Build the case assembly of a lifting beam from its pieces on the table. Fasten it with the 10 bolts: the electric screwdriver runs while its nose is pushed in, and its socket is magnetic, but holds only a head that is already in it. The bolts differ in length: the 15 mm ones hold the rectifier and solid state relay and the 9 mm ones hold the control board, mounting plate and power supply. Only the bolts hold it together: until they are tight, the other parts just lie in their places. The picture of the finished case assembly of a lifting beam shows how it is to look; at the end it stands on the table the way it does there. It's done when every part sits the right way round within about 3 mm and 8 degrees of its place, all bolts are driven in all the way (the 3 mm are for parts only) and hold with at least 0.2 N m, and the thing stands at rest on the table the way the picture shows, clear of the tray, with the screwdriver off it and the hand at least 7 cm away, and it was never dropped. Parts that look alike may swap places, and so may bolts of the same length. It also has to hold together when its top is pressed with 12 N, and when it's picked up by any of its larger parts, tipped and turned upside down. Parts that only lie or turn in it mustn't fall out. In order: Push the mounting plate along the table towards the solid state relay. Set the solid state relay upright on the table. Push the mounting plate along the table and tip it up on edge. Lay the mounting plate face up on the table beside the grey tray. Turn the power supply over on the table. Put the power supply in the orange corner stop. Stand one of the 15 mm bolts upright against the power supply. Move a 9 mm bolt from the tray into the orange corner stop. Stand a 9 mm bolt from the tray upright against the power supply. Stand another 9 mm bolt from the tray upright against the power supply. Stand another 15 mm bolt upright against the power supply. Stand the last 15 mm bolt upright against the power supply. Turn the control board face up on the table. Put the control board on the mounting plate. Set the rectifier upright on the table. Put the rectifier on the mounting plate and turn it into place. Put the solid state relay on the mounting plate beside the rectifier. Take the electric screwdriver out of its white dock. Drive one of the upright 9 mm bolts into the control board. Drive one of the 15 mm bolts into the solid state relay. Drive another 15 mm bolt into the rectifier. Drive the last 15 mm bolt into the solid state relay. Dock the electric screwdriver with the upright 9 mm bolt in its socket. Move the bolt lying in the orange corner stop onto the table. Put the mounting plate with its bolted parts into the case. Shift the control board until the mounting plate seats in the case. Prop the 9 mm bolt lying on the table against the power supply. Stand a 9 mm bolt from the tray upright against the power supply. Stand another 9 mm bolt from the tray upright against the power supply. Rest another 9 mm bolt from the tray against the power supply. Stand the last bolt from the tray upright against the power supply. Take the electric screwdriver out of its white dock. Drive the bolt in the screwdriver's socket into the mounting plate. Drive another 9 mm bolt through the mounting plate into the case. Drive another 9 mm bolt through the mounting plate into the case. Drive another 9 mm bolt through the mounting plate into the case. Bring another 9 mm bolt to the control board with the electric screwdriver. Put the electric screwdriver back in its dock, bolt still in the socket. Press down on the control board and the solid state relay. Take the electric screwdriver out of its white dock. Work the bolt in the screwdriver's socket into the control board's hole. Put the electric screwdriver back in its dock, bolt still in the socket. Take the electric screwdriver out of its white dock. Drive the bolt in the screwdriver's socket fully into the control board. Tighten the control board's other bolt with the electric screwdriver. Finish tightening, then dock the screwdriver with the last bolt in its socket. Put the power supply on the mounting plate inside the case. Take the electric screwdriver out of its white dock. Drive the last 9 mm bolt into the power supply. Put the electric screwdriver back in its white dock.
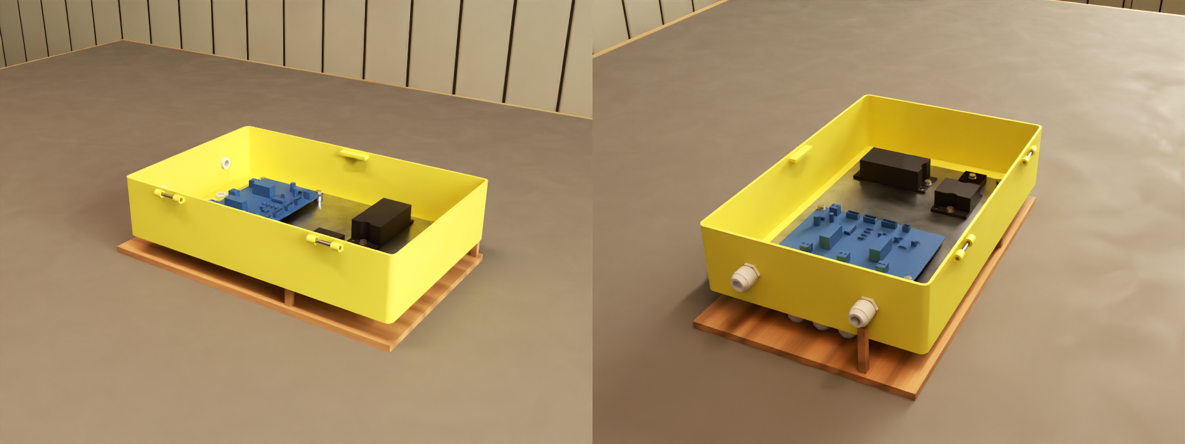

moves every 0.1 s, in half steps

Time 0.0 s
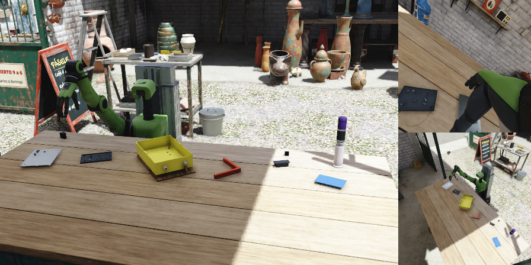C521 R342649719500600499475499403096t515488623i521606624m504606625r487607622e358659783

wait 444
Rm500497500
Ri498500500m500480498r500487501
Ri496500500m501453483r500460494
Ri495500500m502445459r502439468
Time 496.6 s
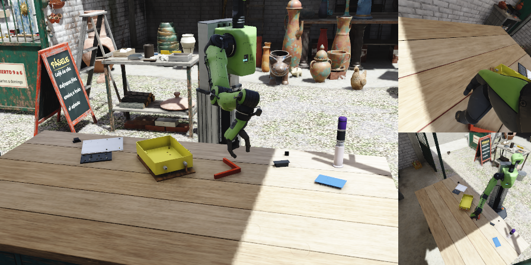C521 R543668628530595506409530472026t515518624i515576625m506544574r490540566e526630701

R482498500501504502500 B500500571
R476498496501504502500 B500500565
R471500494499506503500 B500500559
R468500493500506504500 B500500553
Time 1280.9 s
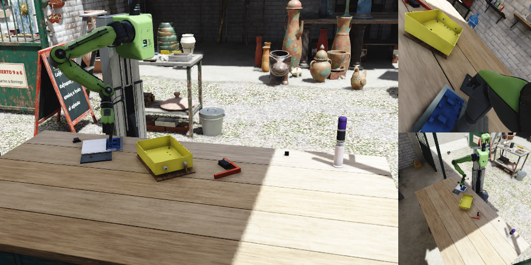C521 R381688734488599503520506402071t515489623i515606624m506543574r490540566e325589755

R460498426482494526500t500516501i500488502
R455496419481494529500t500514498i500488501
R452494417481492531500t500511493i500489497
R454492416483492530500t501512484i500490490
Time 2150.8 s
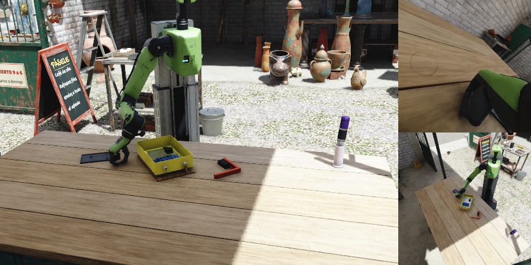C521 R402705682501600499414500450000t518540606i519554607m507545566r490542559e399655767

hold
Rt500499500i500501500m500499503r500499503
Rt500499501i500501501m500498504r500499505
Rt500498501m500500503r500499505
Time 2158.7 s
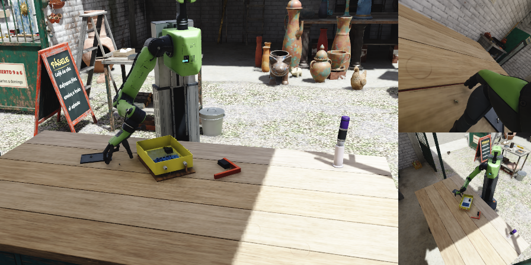C521 R401697686496600499413496451096t515488623i524605625m506606625r490540566e396654768

R502464499500500504500
R503450501500502504500
R503432501499502507500
R503418501499502507500t500509501i500495500m500495500
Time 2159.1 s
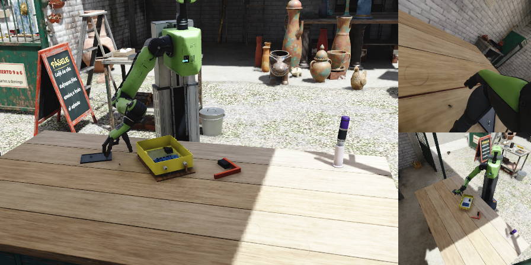C521 R401687686493600499413493451096t515488623i524605625m506606625r490540566e394651765

R502414499502502508500t500516501i500488501m500487500
R502420499501502506500i500489500m500487500
R500436500498500505500t499506500i500493499m500489500
R501454502495498504500t499503500i500499499
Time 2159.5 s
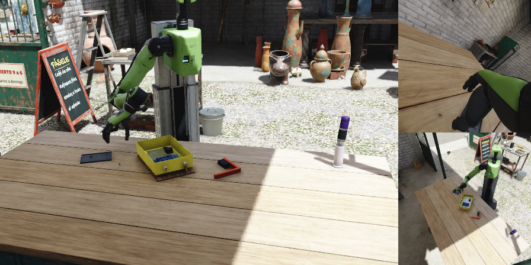C521 R401671685488599498413488452074t515503624i523592626m506592625r490540566e393647760

R501474502i500497500
R500490500498498501500t500501500
hold
hold
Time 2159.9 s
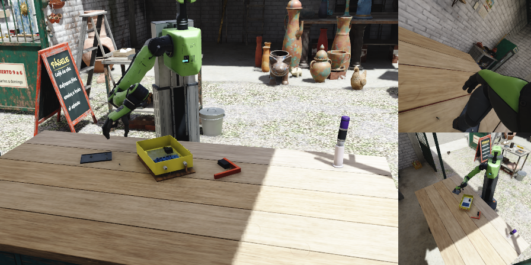C521 R401668685486599496414486452070t515504624i523589626m506590625r490540566e392646760

hold
R501500502 B500500501
R506500499 B500500511
R521498492500494496500 B500500528
R542496482501486493500 B500500546
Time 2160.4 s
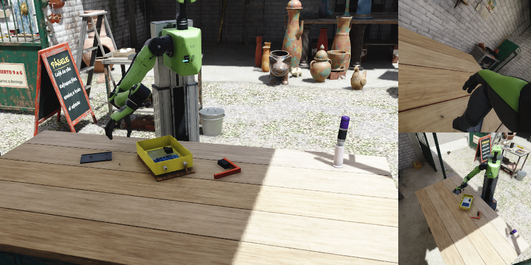C521 R408668683488599495416488447070t515504624i523589626m506590625r490540566e395647757

R554494479502482490500 B500500556
R548494484501484493500 B500500556
B500500547
R490500502498502501500 B500500529
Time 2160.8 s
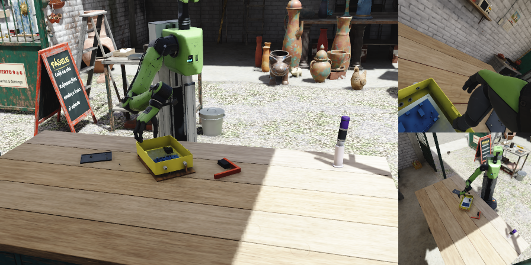C521 R441667673494600494431492428070t515504624i523589626m506590625r490540566e414649745

R460504508498512505500
R445506510497518508500
R451504510497516508500
R470502507498510505500
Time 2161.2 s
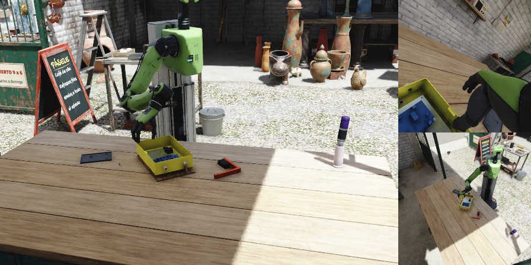C521 R435668674489599493426487434070t515504624i523589626m506590625r490540566e409647745

R488500503
hold
hold
hold
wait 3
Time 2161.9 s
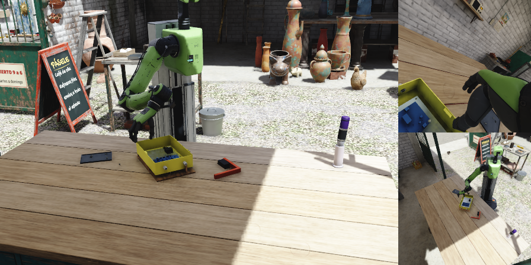C521 R433668675488599493425486435070t515504624i523589626m506590625r490540566e408646746

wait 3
R508500498502496499500
R522500496506490499500
R538500491510482498500
R550500489512476497500
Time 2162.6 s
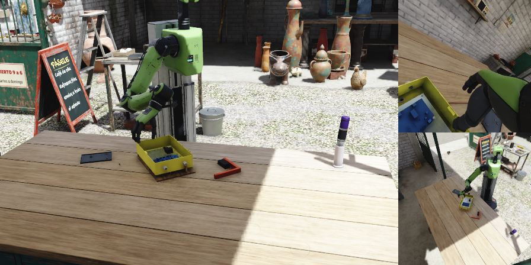C521 R437668674489599496430489430070t515504624i523589626m506590625r490540566e412647745

R559502490512470497500
R566502489514468496500
R572504488513466494500
R576504488511466495500
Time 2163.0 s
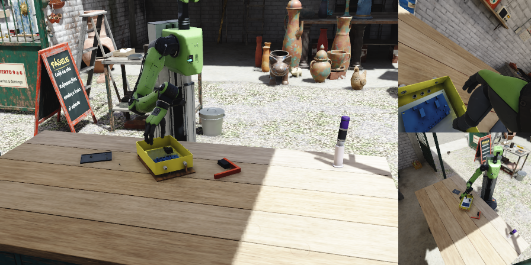C521 R450668672492600503447498415070t515504624i523589626m506590625r490540566e422651742

R578506492508464494500
R579506494506464495500
R582508495506464495500
R583508494506464495500
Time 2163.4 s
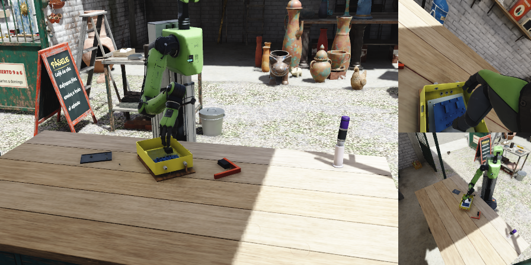C521 R466670671494600507470505405070t515504624i523589626m506590625r490540566e434653742

R586508495504464494500
R586508499502464495500
R587510501500464496500
R589510500499464494500
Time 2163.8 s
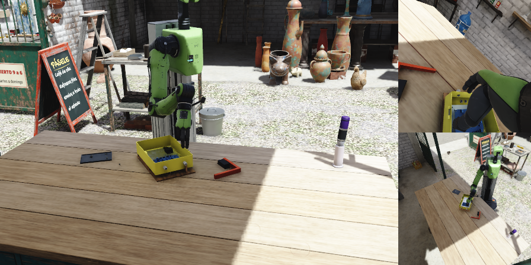C521 R484671670495600508496508400070t515504624i523589626m506590625r490540566e446655742

R591516501497464495500
R592518503497464495500
R594522507496464495500
R593526509495466494500
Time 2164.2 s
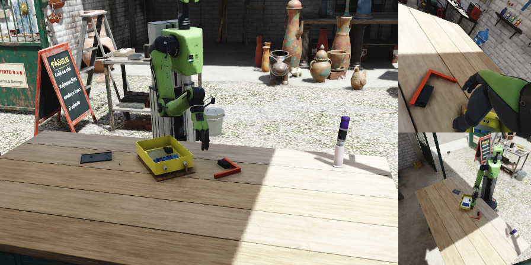C521 R502675671496600505522506403070t515504624i523589626m506590625r490540566e458656745

R588532509493468494500
R579534509493470494500
R564536509494476496500
R548538508495482498500
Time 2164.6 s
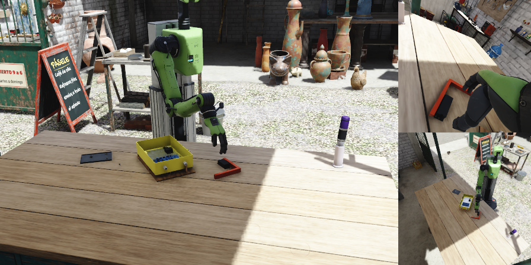C521 R519682673499600500542501409070t515504624i523589626m506589625r490540566e467657749

R532536507496488497500
R518530505
R508524503499498498500
R503520501
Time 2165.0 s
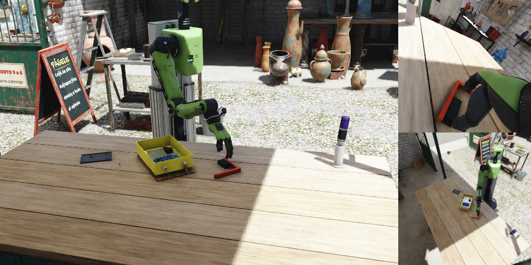C521 R523688673500600499548499412070t515504624i523589626m506589625r490540566e469658752

R500514500
hold
hold
hold
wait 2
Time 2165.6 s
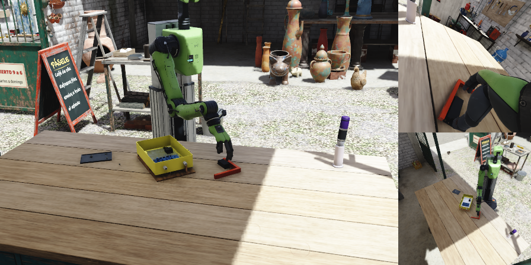C521 R523690673500600499548499412070t515504624i523589626m506589625r490540566e468659752

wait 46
R501504502
R500514504
R498524505
R499528503
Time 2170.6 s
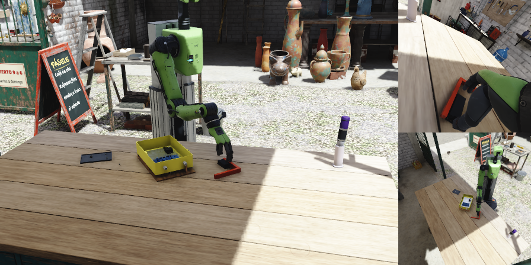C521 R523694674500600499548499412070t515504624i523589626m506589625r490540566e468659753

R500526500
R500524500
R500520500
R500514500
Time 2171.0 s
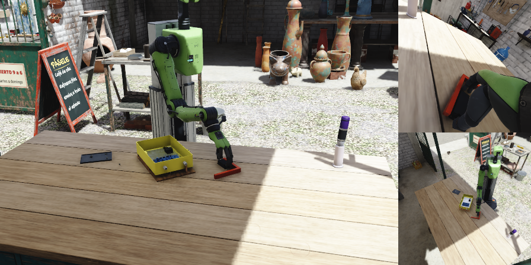C521 R523698674500600499548499412070t515504624i523589626m506589625r490540566e467660754

R500512500
R499510503
R501506502
R500502500
